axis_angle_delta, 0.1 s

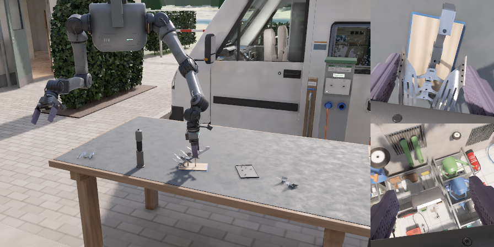R 507 -370 311, 74 -20 -65, 41 89 19, 94. L 490 400 91, 0 10 -100, 98 -21 -2, 83. Base. Camera 2205 169 820, -95 10 -31, 11 99 -1

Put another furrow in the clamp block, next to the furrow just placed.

right position: 0.1 0.0 0.1; rotation: 0.34 -0.84 0.43 0.1
left position: 0.1 -0.1 -0.2; rotation: -0.95 -0.32 0.00 1.3; gripper: 7.3
base: 0.0 0.0 0.0
